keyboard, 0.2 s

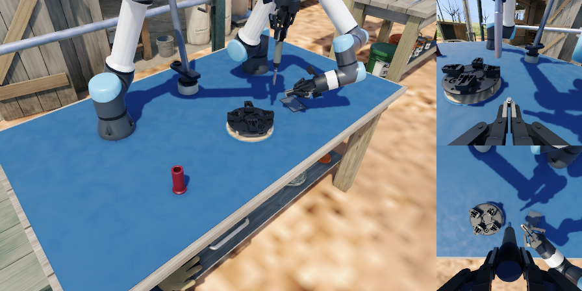R 232 423 1138, 0 100 -2, 75 2 66, 35. L 314 690 1161, -92 38 6, 3 -8 100, 3. Camera 788, 0 65 76, 100 0 0

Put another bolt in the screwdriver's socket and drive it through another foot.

R> d25 f5 w9 x9 L> a15 r4 s3 k3 q2 j7 x1
